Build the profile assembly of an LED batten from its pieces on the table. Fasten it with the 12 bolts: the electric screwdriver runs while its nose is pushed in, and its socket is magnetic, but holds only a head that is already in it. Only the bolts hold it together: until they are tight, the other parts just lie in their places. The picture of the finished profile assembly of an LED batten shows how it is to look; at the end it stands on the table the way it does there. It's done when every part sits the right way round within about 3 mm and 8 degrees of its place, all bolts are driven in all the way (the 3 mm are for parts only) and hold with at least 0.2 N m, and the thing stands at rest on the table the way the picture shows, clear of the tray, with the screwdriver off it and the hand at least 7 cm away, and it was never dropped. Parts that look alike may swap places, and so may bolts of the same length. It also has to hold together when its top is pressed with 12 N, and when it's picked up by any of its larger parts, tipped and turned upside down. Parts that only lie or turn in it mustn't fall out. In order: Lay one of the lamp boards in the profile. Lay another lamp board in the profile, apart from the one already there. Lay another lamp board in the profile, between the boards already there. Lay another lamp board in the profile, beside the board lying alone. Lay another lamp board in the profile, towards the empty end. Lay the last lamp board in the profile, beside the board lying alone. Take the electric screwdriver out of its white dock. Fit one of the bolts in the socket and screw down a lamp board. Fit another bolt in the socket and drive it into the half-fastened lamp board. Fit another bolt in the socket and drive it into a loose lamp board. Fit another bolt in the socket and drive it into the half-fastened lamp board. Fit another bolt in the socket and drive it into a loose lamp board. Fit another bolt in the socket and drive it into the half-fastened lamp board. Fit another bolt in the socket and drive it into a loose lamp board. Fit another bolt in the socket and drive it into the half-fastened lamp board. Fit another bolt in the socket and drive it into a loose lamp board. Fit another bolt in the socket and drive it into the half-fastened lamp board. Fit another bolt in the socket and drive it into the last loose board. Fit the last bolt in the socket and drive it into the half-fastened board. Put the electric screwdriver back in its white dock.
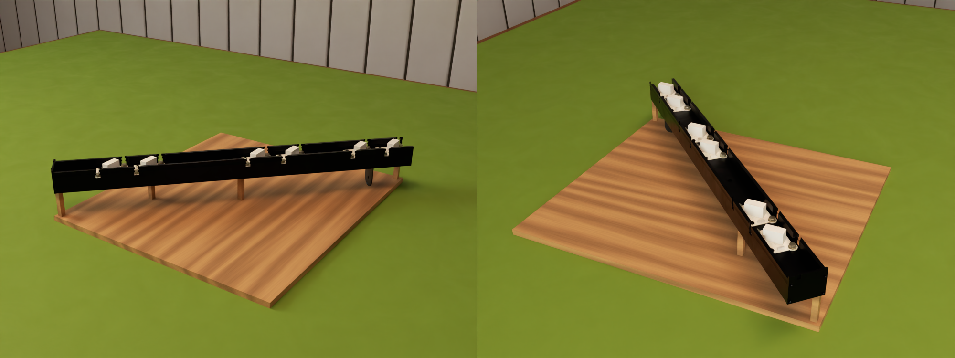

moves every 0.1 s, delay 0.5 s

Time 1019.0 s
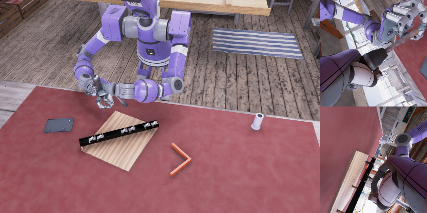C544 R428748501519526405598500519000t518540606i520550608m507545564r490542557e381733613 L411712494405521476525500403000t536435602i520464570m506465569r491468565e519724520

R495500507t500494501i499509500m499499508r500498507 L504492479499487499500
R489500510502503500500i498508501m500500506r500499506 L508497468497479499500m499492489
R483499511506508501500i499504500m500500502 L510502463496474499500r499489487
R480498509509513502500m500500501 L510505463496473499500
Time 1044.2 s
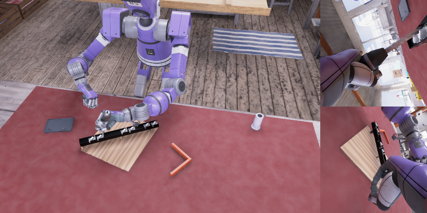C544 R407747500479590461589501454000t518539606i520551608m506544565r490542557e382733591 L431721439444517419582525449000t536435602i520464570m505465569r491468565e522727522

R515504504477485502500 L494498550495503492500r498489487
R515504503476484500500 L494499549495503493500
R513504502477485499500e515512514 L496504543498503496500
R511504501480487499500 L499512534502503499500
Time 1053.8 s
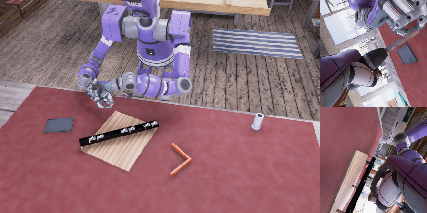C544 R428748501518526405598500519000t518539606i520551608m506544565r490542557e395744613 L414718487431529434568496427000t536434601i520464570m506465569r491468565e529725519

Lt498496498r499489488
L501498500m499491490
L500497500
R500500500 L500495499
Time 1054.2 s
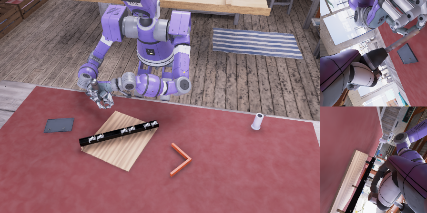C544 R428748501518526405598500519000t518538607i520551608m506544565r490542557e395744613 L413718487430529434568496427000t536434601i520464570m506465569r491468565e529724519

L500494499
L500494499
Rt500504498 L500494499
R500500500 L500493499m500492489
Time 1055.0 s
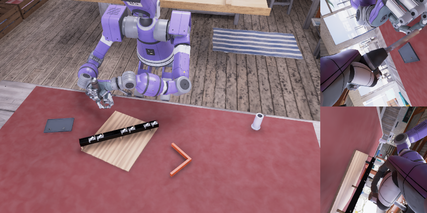C544 R428748501518526405598500519000t518540606i520550608m506544565r490542557e395744613 L414715486431528434568496427000t536435601i520464570m505465569r491468565e529724518

Lm501491490
hold
hold
hold
hold
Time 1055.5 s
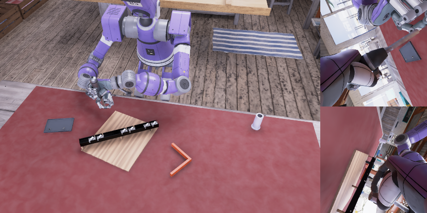C544 R428748501518526405598500519000t517540606i520550608m506544565r490542557e395744613 L413714486430528434568496427000t536435602i520464570m505465569r491468565e528723518

hold
hold
hold
Lt498494496m500492489
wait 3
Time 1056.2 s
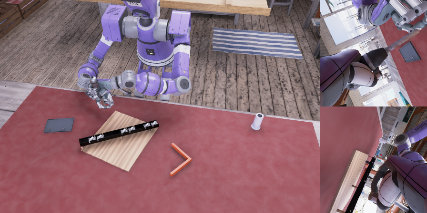C544 R428748501518526405598500519000t517540606i520550608m506544565r490542557e395744613 L413714486430528434568496427000t536435602i520464570m506465569r491468565e528723518

hold
hold
hold
Lm499491490
hold
hold
hold
Lt497495497
Li501492486
Lm500491490
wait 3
Lm501492489
hold
hold
Lt498495497
hold
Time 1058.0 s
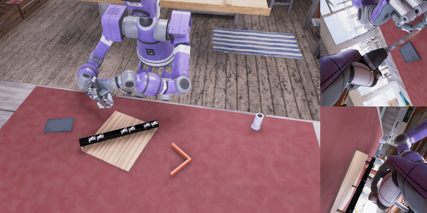C544 R428748501518526405598500519000t517540606i520550608m506544565r490542557e395744613 L413714486430528434568496427000t536435602i519464570m506465569r491468565e528723518

hold
Li502493486
hold
Lm500491490
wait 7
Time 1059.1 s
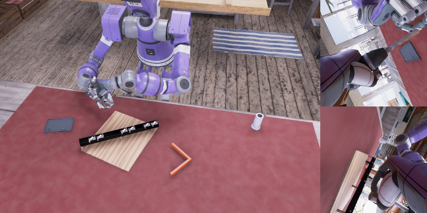C544 R428748501518526405598500519000t517540606i520550608m506544565r490542557e395744613 L413714486430528434568496427000t536435602i520464570m506465569r491468565e528723518

Lt499495497
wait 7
Lt498495497
hold
hold
hold
hold
hold
hold
Lm499492489
hold
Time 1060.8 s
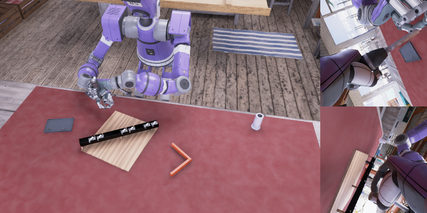C544 R428748501518526405598500519000t517540606i520550608m506544565r490542557e395744613 L413714486430528434568496427000t536435602i520464570m506465569r491468565e528723518

hold
Lt497495497
hold
Lm500491490
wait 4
Lm501491490
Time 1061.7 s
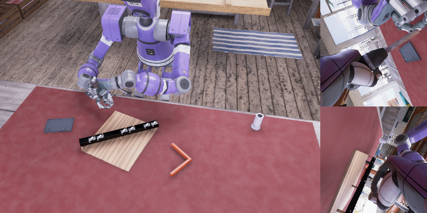C544 R428748501518526405598500519000t517540606i520550608m506544565r490542557e395744613 L413714486430528434568496427000t536435602i520464570m505465569r491468565e528723518

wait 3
Rt500503498i500499498m500500501r500500501 L500495499t498495498
Rt500499499i499504499m500499505r500499504 L499490497
R497500504t500495500i499508500m500499508r500498507 L499489488500498500500
R493500509t500494501i498509501m500500508r500498507 L500492475498494501500
R484499509t500495501i499506501 L501497464496491501500m500492489
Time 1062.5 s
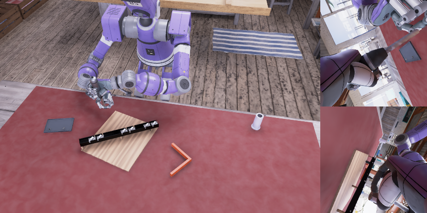C544 R428748501518526405598500519000t517540606i520550608m506544565r490542557e395744613 L413714486430528434568496427000t536435602i520464570m506465569r491468565e528723518

R474499505r500500502 L502503458495490501500
R466498493 L501505455495490501500t498495496
R460497480 L501506454495489501500
R459495474501502500500 L501507460495491501500
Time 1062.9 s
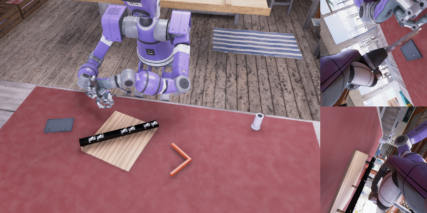C544 R427748502518526405598500519000t517539605i519554607m506543569r490541561e395744613 L413711483431528433569496428000t536435603i520464570m506465569r491468565e527721516

R458494473502506501500 L500508468497494500500t498495497
R463495478506513502500 L500509476499496500500
R470497483510521502500 L500510480499498500500
R479498489512526501500 L500510484
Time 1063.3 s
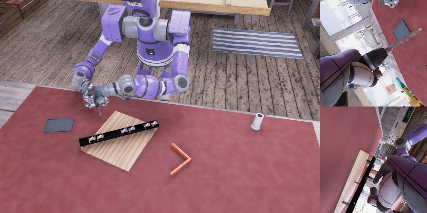C544 R417748503518526405598500519003t517534606i518560608m506544574r490540566e392742614 L414711465441521422579493439000t536435602i520464570m506465569r491468565e524719515

R487498495512527500500 L500507489m499491490
R494499499511527499500 L500503494
R498499500511527498500e505504500 L500500498
R499499500511527497500
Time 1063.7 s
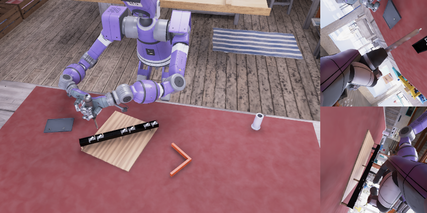C544 R398746492509530405600500509003t517534606i518560608m506544574r490540566e386738604 L414715450449516415584491447000t536435601i520464570m506465569r491468565e520716515

R499499500510527496500
R498499500510528494500e529523476 L500500500
R498499500510528493500 Lm500491490
R498500499509528492500
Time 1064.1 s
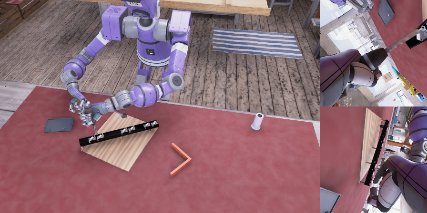C544 R390746489473547416596503471003t517534606i518560608m506544574r490540566e382734606 L414718444449515415585490448000t536435601i520464570m505465569r491468565e518715514

R498501498508528492500t500499500i500501500 Lt498495498
R498501498507528491500t500493500i499506499
R498502498507527490500t499489501i498512500 Lm501491489
R497503498506527489500t499485501i498516500
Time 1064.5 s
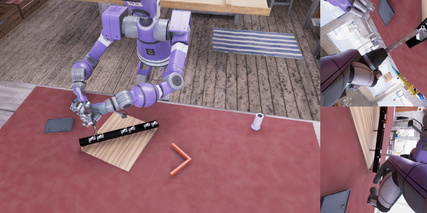C544 R388746490447561441576504436003t517534606i518560608m506544574r490540566e391742599 L414718444449515415585490448000t536435601i520464570m505465569r491468565e518715514

R496503497505527489500t498485506i498517507
R496503496503527489500t497484513i498517515
R496503496502526489500t499485515i500510515
R496503497501526489500t501490511e509493478
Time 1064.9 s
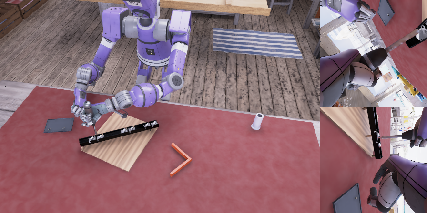C544 R386747490438574474544506410006t517532606i518562608m506544574r490540566e401746586 L414718444449515415585490448000t536435602i520464570m505465569r491468565e518715514

R495503497500527489500t502496505i500503503e504491481 Lt498495496
R495503497498527489500e498490485
R495503497497527489500t501499500e498491487
R495503498496527490500t499499500e497492490 Lt498495497m500491490
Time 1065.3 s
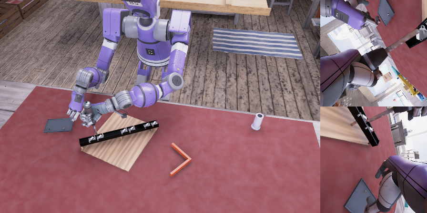C544 R385749490448585504505508400036t515513614i515584617m506544574r490540566e409745573 L414718444450515415585490448000t536435603i520464570m506465569r491468565e518715514

R495503499495527490500
R494504500494526490500e501496494
R495504500493526491500e497497497
R495503500492527492500
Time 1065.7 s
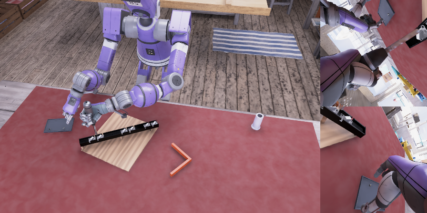C544 R384751489469593521467510406049t516503625i515591625m506544574r490540566e412742564 L414718444449515415585490448000t536435602i520464570m506465569r491468565e518715514

R496504500492527493500
R497505501491527494500 Lm499492489
R497504501490526495500 Lt498496498
R497504501492522496500
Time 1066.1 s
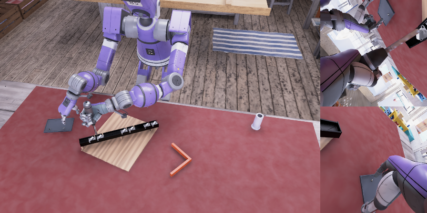C544 R382753489494597522433513426050t515502625i515592625m506544574r490540566e412739560 L414718444449515415585490448000t536434601i520464570m506465569r491468565e518715514

R498503501494516497500
R499501501497510499500
R500500501499504500500 Lm500491490
R500500500
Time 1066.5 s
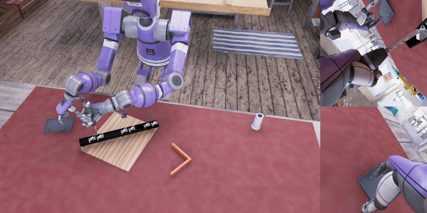C544 R381755488512599508410514458050t515502625i515592625m506544574r490540566e415739559 L414718444449515415585490448000t536434601i520464570m505465569r491468565e518715514

hold
hold
Le497504503
L499499500e491511508
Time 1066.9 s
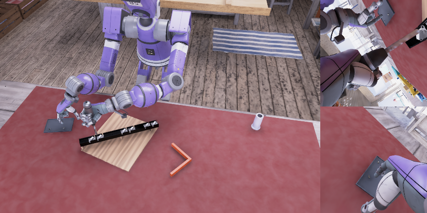C544 R380756488517598495403516481050t515502625i515592625m506544574r490540566e419740558 L414718444449515415585490448000t536435602i520464570m505465569r491468565e518715514

Le487514511
Lm501491490e486513513
Le484513514
Le483512514
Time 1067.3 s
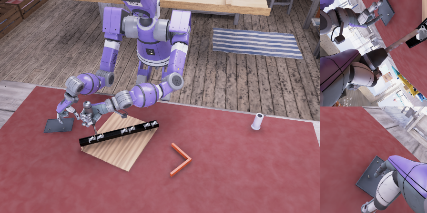C544 R380756488517598495403516482050t515502625i515592625m506544574r490540566e419740558 L414718444449515415585490448000t536435602i520464570m505465569r491468565e518715514

Le483510514
L500499500e486506512
hold
hold
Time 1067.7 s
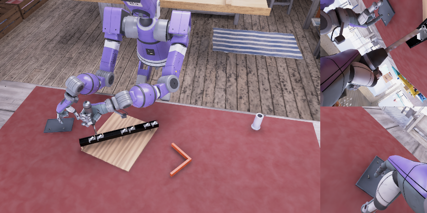C544 R380756488517598494403516481050t515502625i515592625m506544574r490540566e419740558 L414718444449515415585490448000t536435602i520464570m506465569r491468565e513720519

hold
Lm500492489
hold
hold
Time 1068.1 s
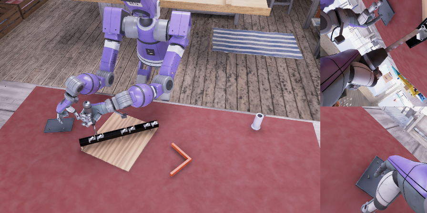C544 R380756488517598495403516481050t515502625i515592625m506544574r490540566e419740558 L414718444449515415585490448000t536435602i520464570m506465569r491468565e506724524

hold
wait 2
Lm499491490
hold
Lt497495498
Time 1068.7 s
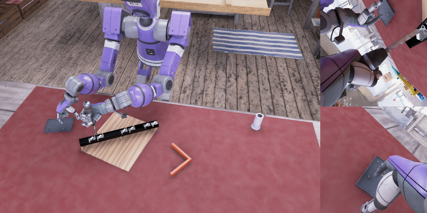C544 R380756488517598495403516481050t515502625i515592625m506544574r490540566e419740558 L414718444449515415585490448000t536435602i520464570m506465569r491468565e505725525

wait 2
Lt498497498
Lt498499499m500491490
hold
Li501492486
hold
Lt499498499
Lm501491489
Lt498498499
L501499500500500499500
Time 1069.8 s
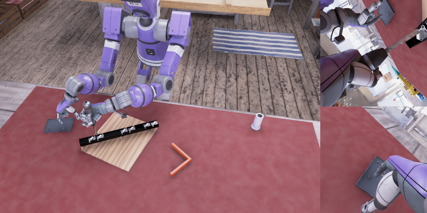C544 R380756488517598495403516481050t515502625i515592625m506544574r490540566e419740558 L414718444449515415585490448000t536436603i520464570m505465569r491468565e505725525

L501499499499500499500t498497498e504498498
L501499497498500499500t498497498
L502499497498500499500t499498499m500491490e506497495
L502500497498500499500
L501500497497500499500t499499500e506496495
L500501499498500499500
L500503501499500499500i502492486e506499498
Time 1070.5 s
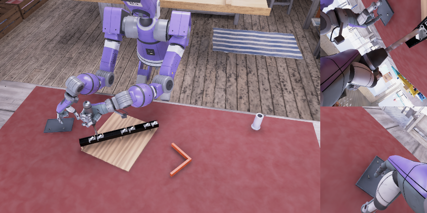C544 R380756488517598495403516481050t515502625i515592625m506544574r490540566e419740558 L414718444450514415585489448000t535436602i519464570m506465569r491469564e506724524

L500504502499500499500
L500504501e506498498
L500504501
L501503500e505497497
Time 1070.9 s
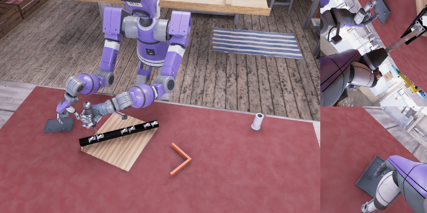C544 R380756488517598495403516481050t515502625i515592625m506544574r490540566e419740558 L414718443450511414585486449000t536436602i519464570m506465569r491469564e508723522

L500503500r500488488
L500501499
L500502499502500500500
L501502498503500500500
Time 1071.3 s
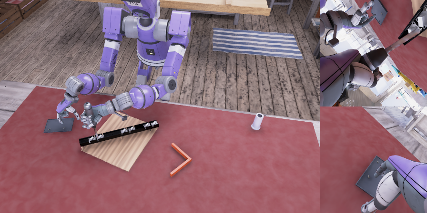C544 R380756488517598495403516481050t515502625i515592625m506544574r490540566e419740558 L414720443450509414585484449000t536436603i520464570m506465569r491469564e510723522

L501502497504500500500
L500499500501500500500i501492487
L499500502
Lr499489488
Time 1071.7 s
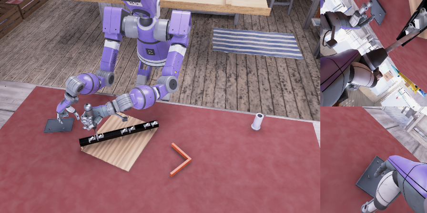C544 R380756488517598495403516481050t515502625i515592625m506544574r490540566e419740558 L415721443450509414585484449000t536436603i520464570m506465569r491468564e511723521

Li502492487
L500500500
hold
hold
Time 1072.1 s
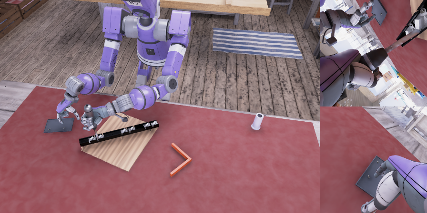C544 R380756488517598495403516481050t515502625i515592625m506544574r490540566e419740558 L415722442450511414585486449000t536436603i520464570m506465569r491468564e511722521

hold
hold
Lm499491490
hold
Lr499489488
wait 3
L500499500m500491491
L500498500
L500497501
L499497502498500499500m501491490
hold
hold
Li501492488
hold
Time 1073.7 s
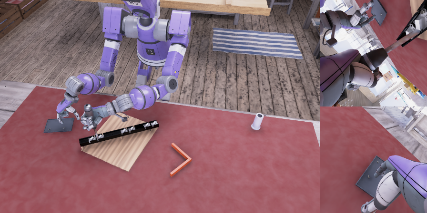C544 R380756488517598495403516481050t515502625i515592625m506544574r490540566e419740558 L415722443450511414585485449000t536436603i520464570m505465569r491468565e511722521

Lm500491490
hold
L500500500
L500501499
L501502498501500500500
L501502497503500501500
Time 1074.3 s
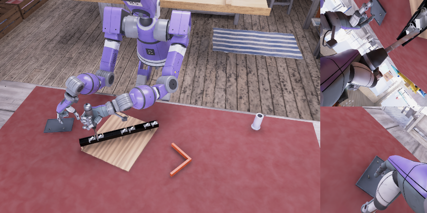C544 R380756488517598495403516481050t515502625i515592625m506544574r490540566e419740558 L414721443450509414585484449000t536436603i520464570m506465569r491468565e511723521

L501502496504500501500
L501500496504500501500
L502500496504500501500e502494495
L502501496504500500500
L502501496504500500500
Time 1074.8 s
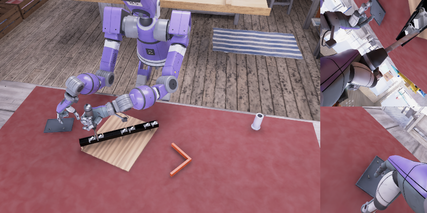C544 R380756488517598495403516481050t515502625i515592625m506544574r490540566e419740558 L415722442450510414585485449000t536436603i520464570m506465569r491468565e511723521

L501502498e501496497
L500502500
L500503500
L500499500m499491490
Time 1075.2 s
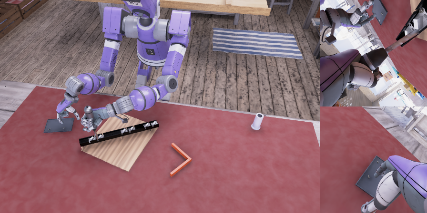C544 R380756488517598495403516481050t515502625i515592625m506544574r490540566e419740558 L415723441450513414585489449000t536436603i520464570m506465569r491468565e511721520

hold
Li502492488
Lm500491490
hold
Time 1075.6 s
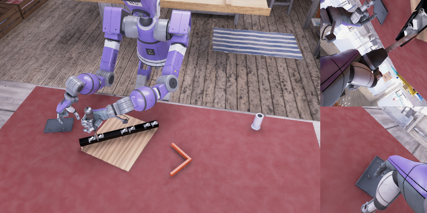C544 R380756488517598495403516481050t515502625i515592625m506544574r490540566e419740558 L415723440450515415585490448000t536436603i520464570m506465569r491468565e511720519

hold
hold
hold
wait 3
Lm501491490
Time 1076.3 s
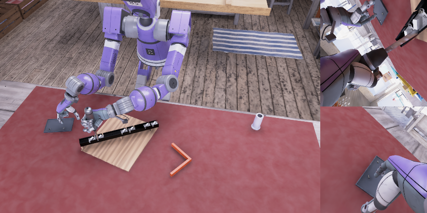C544 R380756488517598495403516481050t515502625i515592625m506544574r490540566e419740558 L415723440450515415585490448000t536436603i520464570m505465569r491468565e511720519

hold
hold
L500498500
hold
hold
L501500501
hold
L500500500
Li501492487m500491489
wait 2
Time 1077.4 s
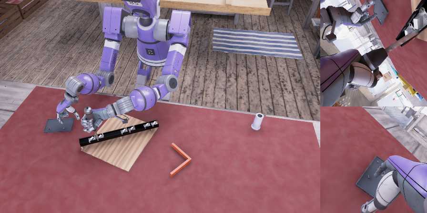C544 R380756488517598495403516481050t515502625i515592625m506544574r490540566e419740558 L415723440450515415585490448000t536436603i520464570m506465569r491468565e511720519

Lm499491490
hold
hold
hold
hold
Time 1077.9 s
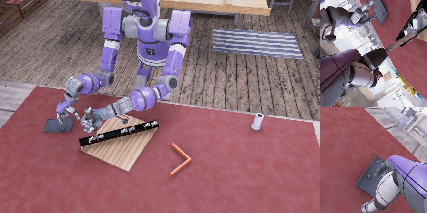C544 R380756488517598495403516481050t515502625i515592625m506544574r490540566e419740558 L415723440450515415585490448000t536436603i520464570m505465569r491468565e512720519

hold
Lm500491490
hold
Li502492487
hold
Lm501491490
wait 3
Lr498489488
hold
hold
Rt500499500i500499500
R499500500500504501500t500503498i500494493 Lm500491490
R497501499501510501500t500507492i500488484 Lr499489488
R495502497502517502500t500512484i501489484
R493503496502524502500t501510485i502490490 L500500500
R492502496502528503500t501510490i502490497
R492502496503528503500t501511496i501491499
R491503496504527502500t501513498i501489499 Lm499491490r500488488
